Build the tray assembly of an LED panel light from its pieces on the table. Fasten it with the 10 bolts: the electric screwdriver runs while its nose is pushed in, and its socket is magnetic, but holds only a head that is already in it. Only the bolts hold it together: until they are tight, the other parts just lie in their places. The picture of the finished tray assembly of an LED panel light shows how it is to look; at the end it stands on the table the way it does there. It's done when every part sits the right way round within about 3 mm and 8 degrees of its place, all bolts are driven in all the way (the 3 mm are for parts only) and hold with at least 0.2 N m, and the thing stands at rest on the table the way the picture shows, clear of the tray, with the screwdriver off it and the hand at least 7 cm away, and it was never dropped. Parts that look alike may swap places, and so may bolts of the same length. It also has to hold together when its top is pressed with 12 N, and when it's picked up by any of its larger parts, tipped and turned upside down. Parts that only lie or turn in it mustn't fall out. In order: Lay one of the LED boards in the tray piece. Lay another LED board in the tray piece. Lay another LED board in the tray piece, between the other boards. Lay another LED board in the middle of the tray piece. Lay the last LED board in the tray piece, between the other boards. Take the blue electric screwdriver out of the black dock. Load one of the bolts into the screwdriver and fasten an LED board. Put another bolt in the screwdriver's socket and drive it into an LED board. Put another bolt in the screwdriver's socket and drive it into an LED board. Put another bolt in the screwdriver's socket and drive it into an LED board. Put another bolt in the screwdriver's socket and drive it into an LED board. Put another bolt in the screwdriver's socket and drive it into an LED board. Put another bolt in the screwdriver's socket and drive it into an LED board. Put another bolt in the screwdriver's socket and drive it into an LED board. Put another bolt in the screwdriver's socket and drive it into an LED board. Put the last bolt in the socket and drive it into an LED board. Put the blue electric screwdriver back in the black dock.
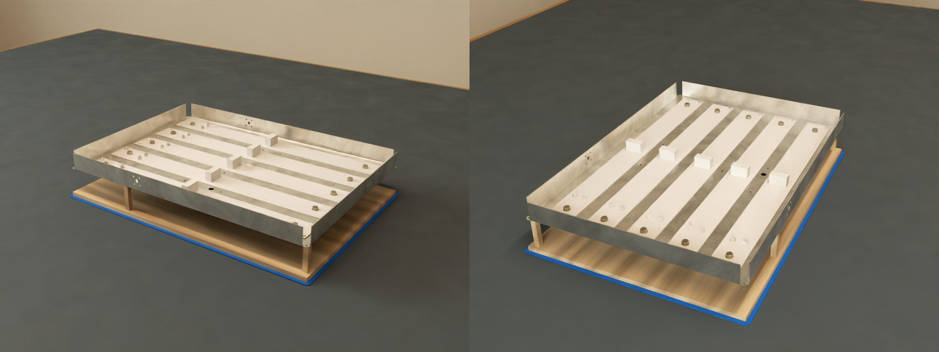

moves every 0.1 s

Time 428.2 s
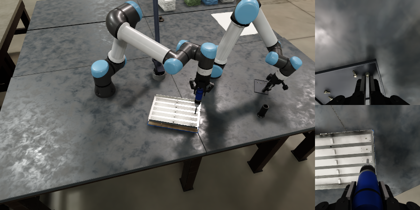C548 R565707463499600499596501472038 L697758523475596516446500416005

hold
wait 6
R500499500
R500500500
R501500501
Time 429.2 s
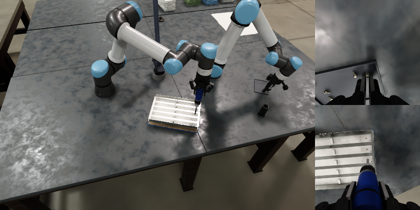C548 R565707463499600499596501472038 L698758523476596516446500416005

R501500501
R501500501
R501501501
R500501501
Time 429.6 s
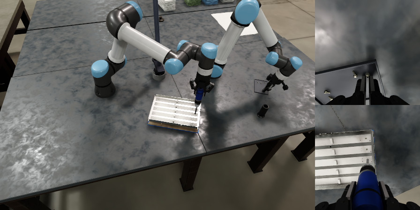C548 R565707463499600499596501472038 L698758523476596516446500416005

R498502500
hold
R500502500
R501501500
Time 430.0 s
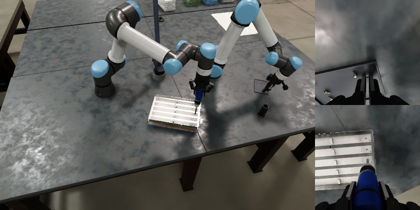C548 R565708463499600499596500472038 L698758523476596516446500416005

hold
hold
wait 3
R500503500
R500504500
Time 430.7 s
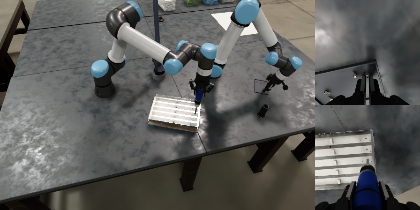C548 R565708463499600499596500472038 L698758523476596516446500416005

R500504501
R500504501
hold
hold
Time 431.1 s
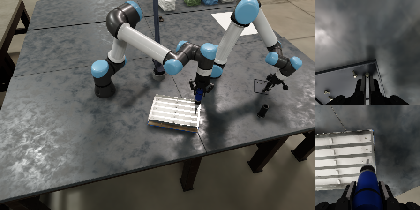C548 R565708463499600499596500472038 L698758523476596516446500416005

hold
hold
hold
R500504500
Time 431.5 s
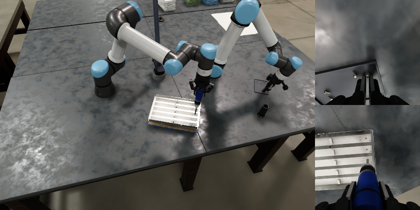C548 R565708463499600499596500472038 L698758523476596516446500416005

R500505500
L500501500500500500495
R500504501
R500505501
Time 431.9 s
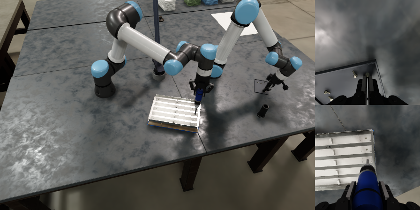C548 R565709463499600499596500472038 L698758523476596516446500416002

hold
L500498500
L500490500
R500505500 L500484500
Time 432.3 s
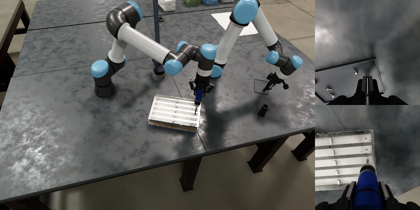C548 R565709463499600498596500472038 L698755523476596516446500416002

L500483500
L500487500
R500505501
hold
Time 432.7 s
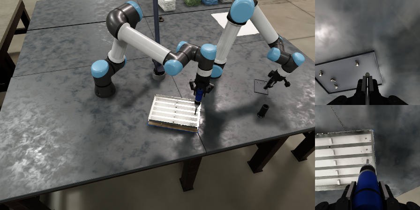C548 R565709463499600499596500472038 L698751523476596516446500416002

hold
R500505500
hold
hold
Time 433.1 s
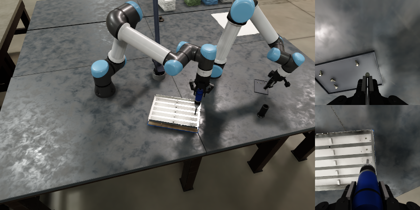C548 R565709463499600499596501472038 L698751523476596516446500416002

R500505501
hold
hold
R500505500
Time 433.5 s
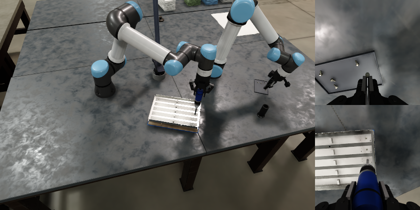C548 R565709463499600498596501473038 L698751523476596516446500416002

hold
hold
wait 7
R500503501
R500500500
